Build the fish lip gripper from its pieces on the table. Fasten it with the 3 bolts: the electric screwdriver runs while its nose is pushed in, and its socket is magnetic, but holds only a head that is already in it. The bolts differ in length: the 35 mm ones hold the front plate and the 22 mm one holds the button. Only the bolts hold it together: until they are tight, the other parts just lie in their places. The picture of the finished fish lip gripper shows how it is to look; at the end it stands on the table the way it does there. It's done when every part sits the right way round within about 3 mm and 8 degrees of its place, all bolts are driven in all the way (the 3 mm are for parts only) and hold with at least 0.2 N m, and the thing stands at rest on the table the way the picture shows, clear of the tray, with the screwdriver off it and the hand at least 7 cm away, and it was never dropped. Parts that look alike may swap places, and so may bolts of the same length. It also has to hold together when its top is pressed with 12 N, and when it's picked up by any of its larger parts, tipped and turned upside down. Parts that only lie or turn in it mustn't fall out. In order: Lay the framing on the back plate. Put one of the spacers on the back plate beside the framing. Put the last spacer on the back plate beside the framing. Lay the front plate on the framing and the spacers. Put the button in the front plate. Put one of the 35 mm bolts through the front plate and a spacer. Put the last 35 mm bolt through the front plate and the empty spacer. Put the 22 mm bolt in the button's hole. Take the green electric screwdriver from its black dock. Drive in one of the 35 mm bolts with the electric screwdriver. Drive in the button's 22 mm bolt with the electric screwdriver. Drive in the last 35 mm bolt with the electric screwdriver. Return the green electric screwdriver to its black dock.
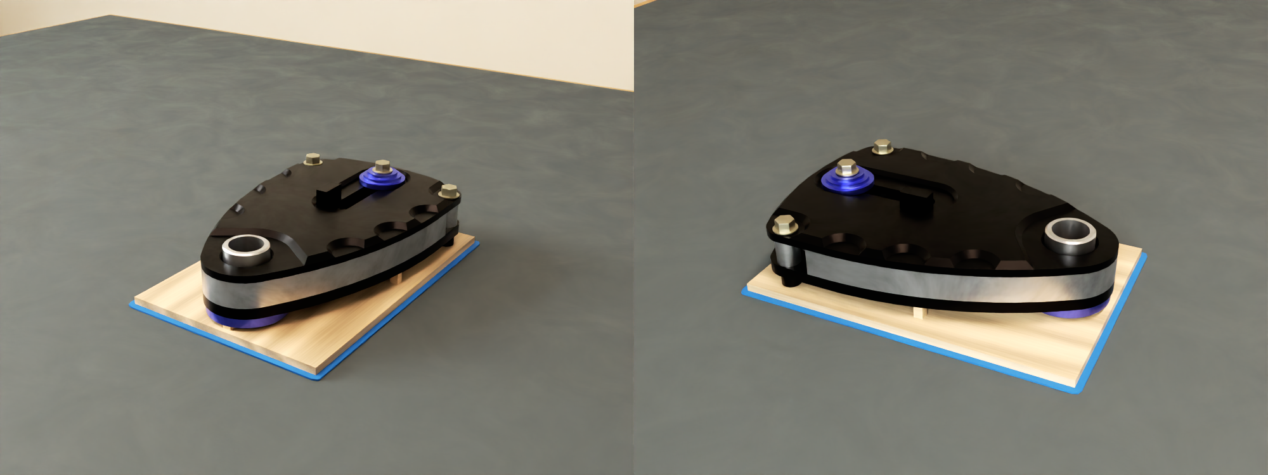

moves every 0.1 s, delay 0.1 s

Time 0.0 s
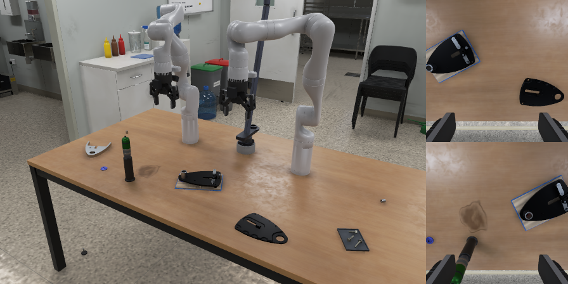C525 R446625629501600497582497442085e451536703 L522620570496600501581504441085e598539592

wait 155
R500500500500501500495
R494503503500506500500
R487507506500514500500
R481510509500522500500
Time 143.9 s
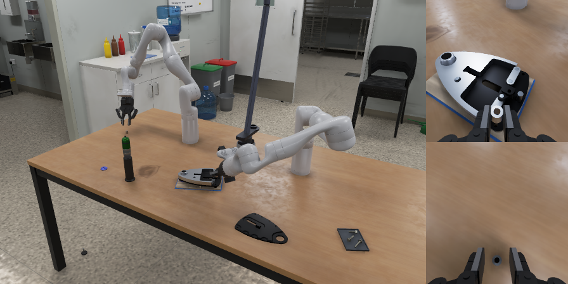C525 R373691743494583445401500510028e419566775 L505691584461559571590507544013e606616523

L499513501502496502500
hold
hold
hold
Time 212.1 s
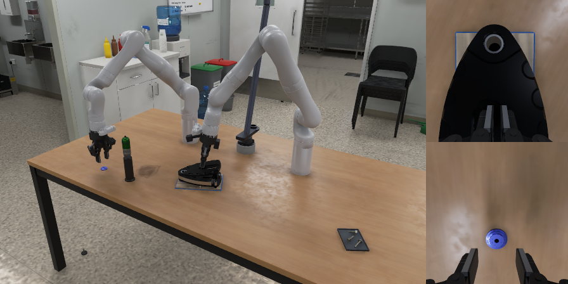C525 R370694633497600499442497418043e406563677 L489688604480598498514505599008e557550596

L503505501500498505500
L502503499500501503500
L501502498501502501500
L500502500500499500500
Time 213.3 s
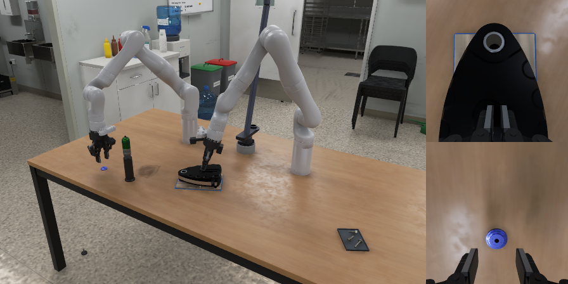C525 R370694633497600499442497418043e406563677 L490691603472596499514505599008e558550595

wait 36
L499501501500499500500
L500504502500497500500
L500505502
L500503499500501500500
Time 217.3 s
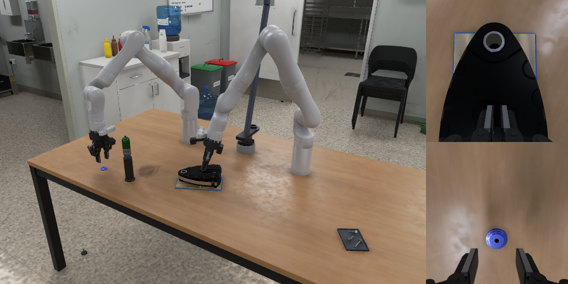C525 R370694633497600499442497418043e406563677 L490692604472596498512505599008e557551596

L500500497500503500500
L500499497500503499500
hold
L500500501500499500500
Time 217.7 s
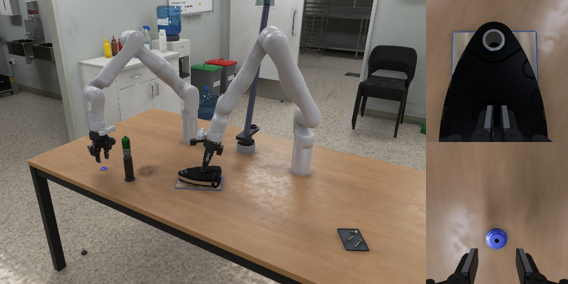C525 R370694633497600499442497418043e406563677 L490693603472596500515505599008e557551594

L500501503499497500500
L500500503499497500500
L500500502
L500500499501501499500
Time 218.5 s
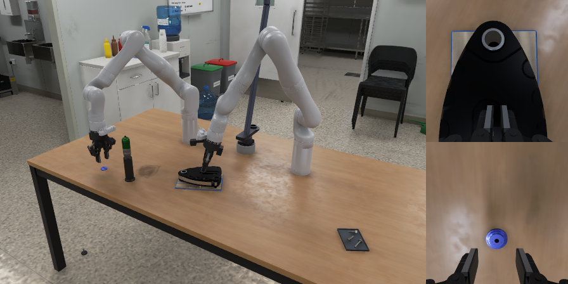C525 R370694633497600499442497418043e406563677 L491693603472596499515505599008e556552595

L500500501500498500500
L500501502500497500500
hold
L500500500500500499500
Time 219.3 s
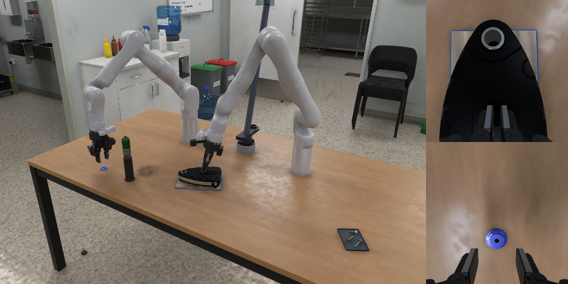C525 R370694633497600499442497418043e406563677 L491694604472596499515505599008e556552594

L500500501499497500500
L500501502499496500500
hold
L500501500501500500500
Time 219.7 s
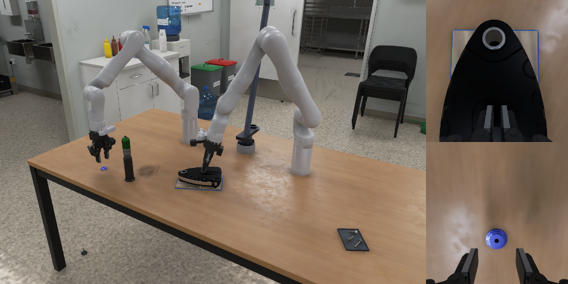C525 R370694633497600499442497418043e406563677 L491694604472596498513506599008e555551597

L500501499501502500500
L500501498500503500500
hold
L500501499500500500500
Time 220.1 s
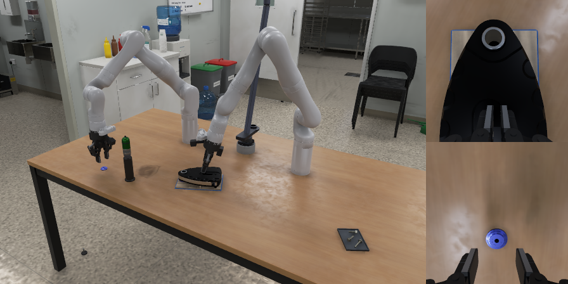C525 R370694633497600499442497418043e406563677 L491694604472596499514505599008e555552595

L500501500
L500502500
hold
L500502500500500499500
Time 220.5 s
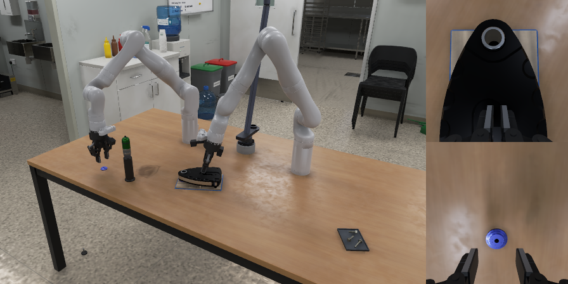C525 R370694633497600499442497418043e406563677 L491694604472596499514505599008e555552595

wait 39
L500500500
hold
hold
L499500500500500500516
hold
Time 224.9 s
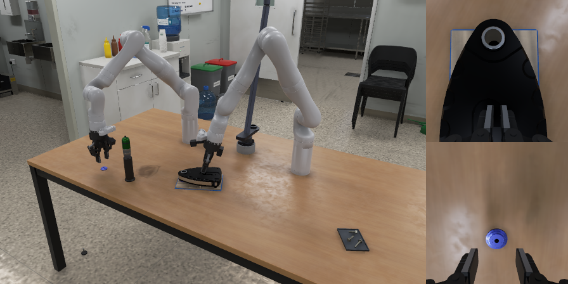C525 R370694633497600499442497418043e406563677 L491694604472596499514505599008e555552595

hold
hold
L501501500
hold
L501498500
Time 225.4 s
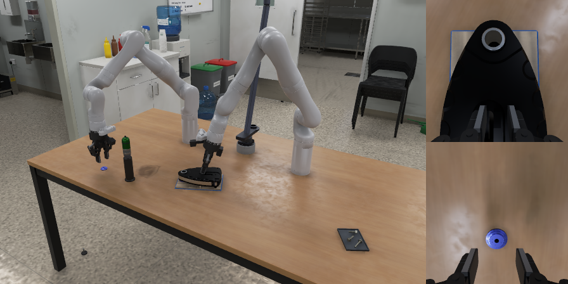C525 R370694633497600499442497418043e406563677 L490694604472596499514505599024e555552595

L500491500
L500483500
L500479500
L500481500
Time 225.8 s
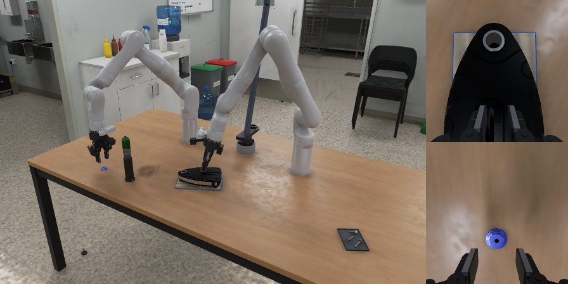C525 R370694633497600499442497418043e406563677 L490692603472596499514505599024e558550595

L499488500
hold
hold
hold
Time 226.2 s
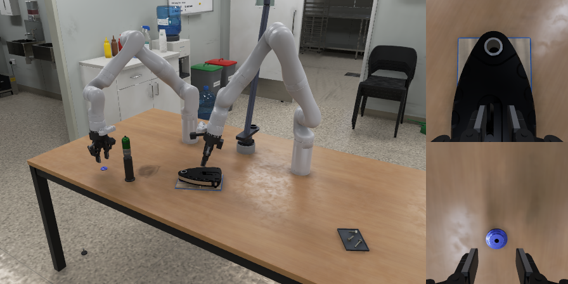C525 R370694633497600499442497418043e406563677 L490686604472596499514505599024e562548596

hold
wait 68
R500504500
R500515500
R501524501
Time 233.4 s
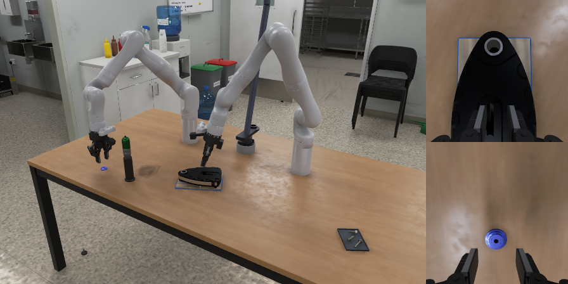C525 R369695633497600499442497418043e406564676 L490686604472596499514505599024e562548596

R500522501
R499516501
R499512501
R500510501
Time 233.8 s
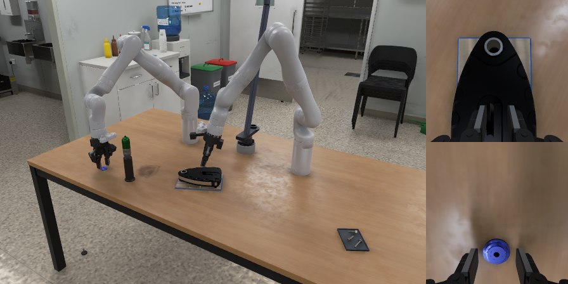C525 R369704634497600499443497418043e402568674 L490686604472596499514505599024e562548596

hold
hold
R500500500500500500487
hold
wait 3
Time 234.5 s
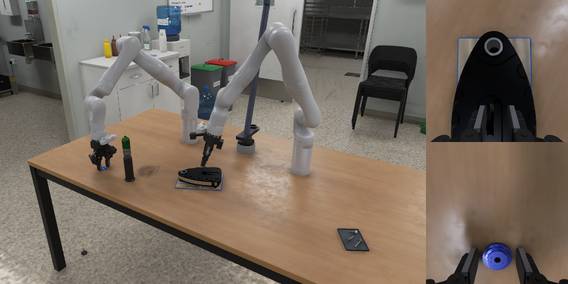C525 R369705634497600499442497418043e401569673 L490686604472596499514505599024e562548596

hold
hold
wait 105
R501499500 L501500498500500500496
R503487501 L511500491500498498500
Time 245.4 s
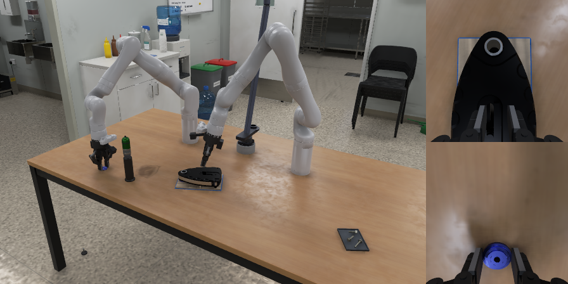C525 R369705634497600499442497418032e401569673 L490686604472596499514505599024e562548596

R508473502 L522500482500496496500
R519467505500498501500 L532500475500495495500
R536475511500496500500 L539501470500494494500
R548484514500496500500 L543502467500493493500
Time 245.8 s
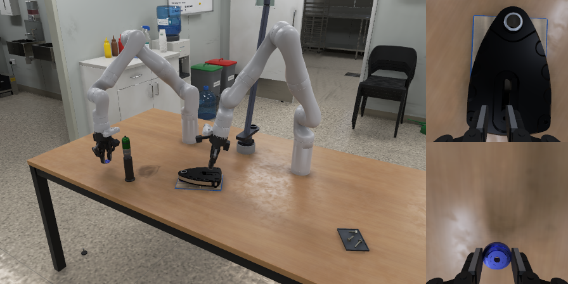C525 R376695636497600499444497417032e407563677 L501686595478597497509505600020e566547594

R551490515500496500500 L542500466500493493500
R554496513501495499500e530480504 L542499466500493493500
R553498511500495500500 L542499466500492493500
R554497505500495500500 L543499466501492493500
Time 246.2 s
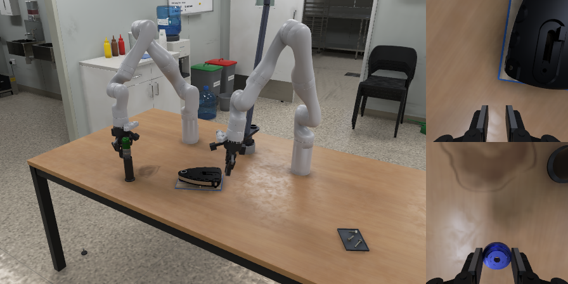C525 R398691641497600498450497414032e419552681 L519685581488599495498504600020e576545590

R555497502500495499500 L544500466501493493500
R556495496500494499500 L544501466501493493500
R556496494501494500500 L543502466501493492500
R556496491500494500500 L542503465501493492500e512504484
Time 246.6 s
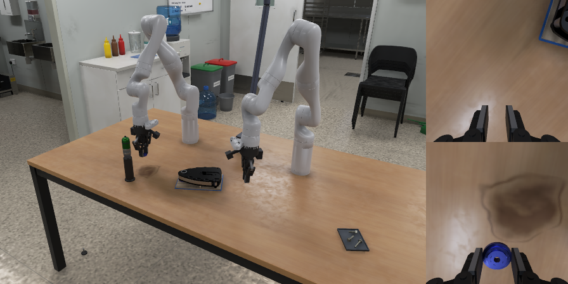C525 R421690642497600498457497410032e431546681 L537685567498600496488504599020e583544586

R556497491500495500500 L542503463502493493500
R555497490500495500500 L542502464502492493500
R554497488500494499500 L541502465502492493500
R553497486500494499500 L541502467502493493500
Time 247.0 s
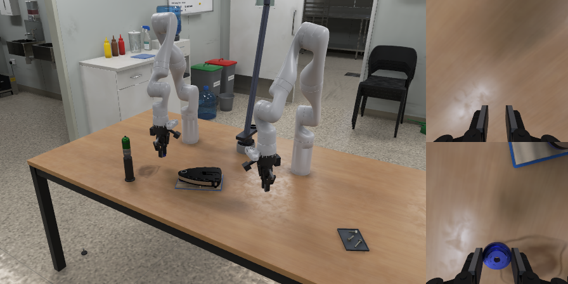C525 R445689637496600498464497407032e444544677 L555686551508600499477503597020e589546580

R554497483500494500500 L542501466502493493500
R554497480500495500500 L542501466502493493500
R553498478500495499500 L543502466502493493500
R551498476500494499500 L543502466502493493500
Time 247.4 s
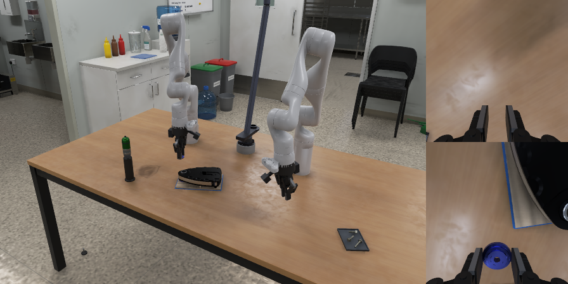C525 R467688630497600498472497404032e455544672 L572686537517598504468502595020e593549572

R549497474500494500500e526508481 L542501466503493493500
R546496470500495500500 L543500465503492493500
R544496467500495500500 L544500465503492493500
R541498464500495500500 L543501466503493494500
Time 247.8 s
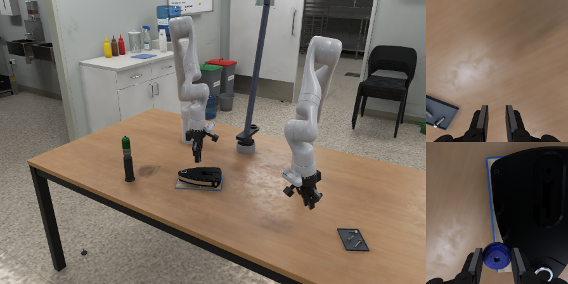C525 R487686618497600498479497402032e465547664 L591686522526596510457502590020e596555563

R538500465500496500500 L543502466504493494500
R530503470500497500500 L543502466504493494500
R524506478500497499500 L540504467504493494500
R515512485 L535507471503494495500
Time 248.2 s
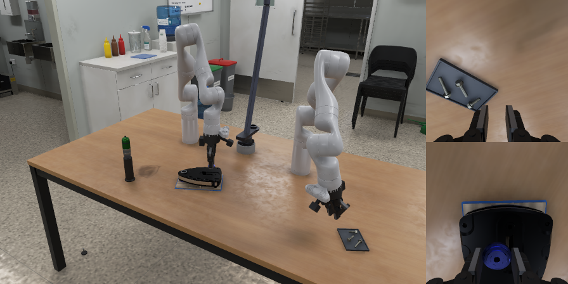C525 R502686605497600498485498401032e472554654 L609687507532593519448501586020e600564552

R509515490499499500500 L529510477503495496500
R504511495 L520514484502497497500
L511517491
L505513496500499499500
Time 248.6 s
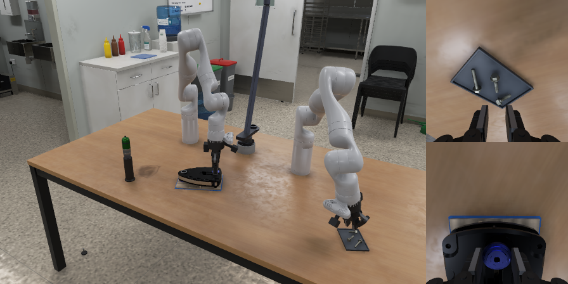C525 R506691601497600498486497401032e475559648 L619692499535590525443500582020e603576542

hold
hold
hold
hold
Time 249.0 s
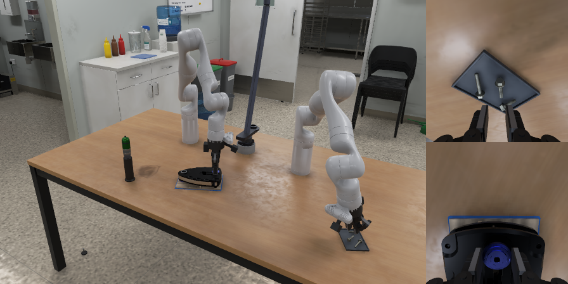C525 R506691601497600497486497401032e475558648 L620694498536590525442500581020e603579540

hold
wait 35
R500502500
R500505499
R500507499
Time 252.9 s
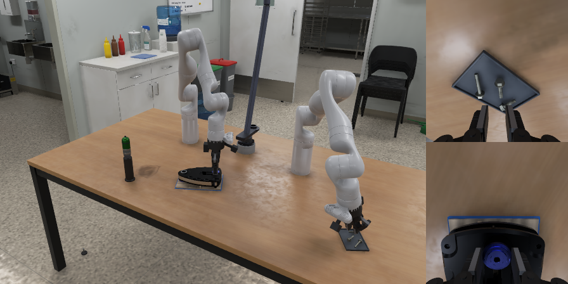C525 R506692601497600497486497401032e475558648 L620694498536590525442500582020e603578540

R500505499
R501503499
hold
hold
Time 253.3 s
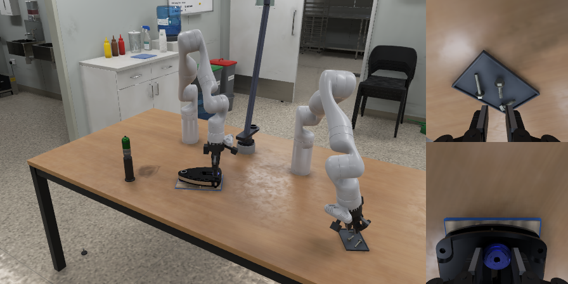C525 R506694601497600497486497401032e475560647 L620694498536590525442500582020e603578540

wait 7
R500501500500500500507
hold
hold
hold
hold
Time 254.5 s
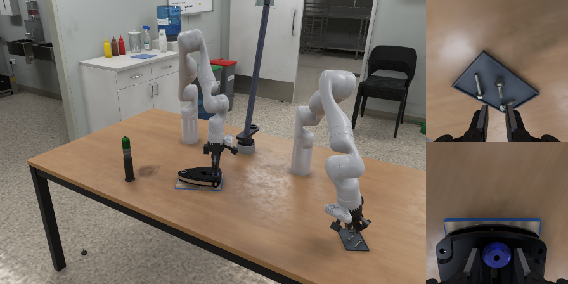C525 R506694601497600497486497401039e476560647 L620694498536590525442500582020e603578540

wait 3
R500497500
R500491500
R501485499
R500483499
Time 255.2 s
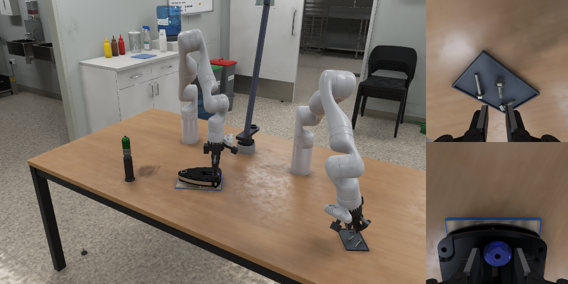C525 R506692601497600497486497401039e475559648 L620694498536590525442500582020e603578540

R499486500
R499492500
hold
hold
